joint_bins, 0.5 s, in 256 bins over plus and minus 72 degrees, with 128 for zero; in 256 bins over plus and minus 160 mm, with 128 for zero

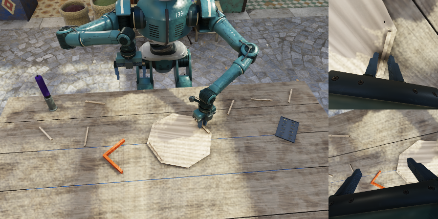R joints 96 52 -78 121 -78 102 -109, 371 -189 280, 0 0 -100, 0 100 0, 110. L joints 76 33 -100 86 -101 72 -96, 489 155 26, 0 0 -100, -47 88 0, 24. Torso joints 381. Base. Camera 1293 -118 1064, -66 6 -75, 9 100 0

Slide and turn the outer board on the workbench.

128 128 128 128 128 128 128 255 128 128 128 128 128 128 128 0 128 128 128 128
